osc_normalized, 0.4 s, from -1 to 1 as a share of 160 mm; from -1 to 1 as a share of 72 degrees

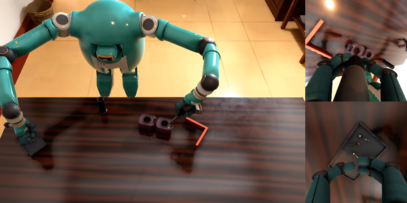R 574 -371 793, 0 0 -100, -100 3 0, 4, tips 0 -11 129, 12 10 131, -12 10 131. L 513 393 957, -3 -41 -91, 16 -90 40, 24, tips 0 21 145, 12 -19 147, -12 -22 147. Base. Camera 1255 255 1935, -64 0 -77, -1 100 1

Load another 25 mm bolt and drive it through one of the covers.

[-0.009, 0.004, -0.104, 0.000, 0.000, -0.019, 0.93, 0.000, 0.000, 0.000, 0.000, 0.000, 0.000, 0.000, 0.000, 0.000, 0.000, 0.000, 0.000, 0.000, 0.000, 0.000, 0.87, 0.000, 0.000, 0.000, 0.000, 0.000, 0.000, 0.000, 0.000, 0.000, 0.000, 0.000, 0.000]
